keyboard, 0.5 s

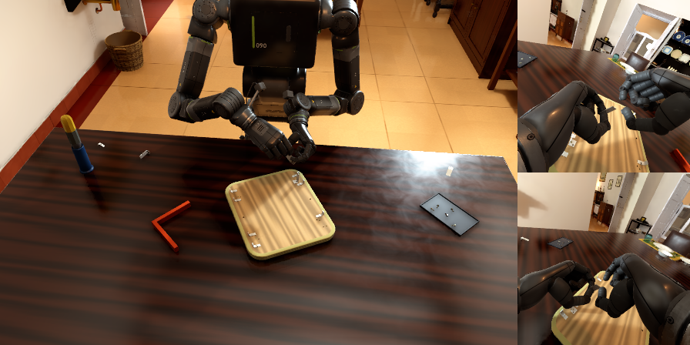R 73 764 899, 48 87 4, 57 -28 -77, 6, tips 17 32 107, 18 62 108, 7 44 74, -10 40 66, -22 40 59. L 89 800 901, -54 44 -72, -76 11 64, 0, tips 17 -39 106, 19 -51 108, 6 -45 62, -10 -43 56, -22 -42 51. Base. Camera 943, -1 68 73, 100 1 0

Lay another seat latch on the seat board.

R> d11 f22 i2 e1 l2
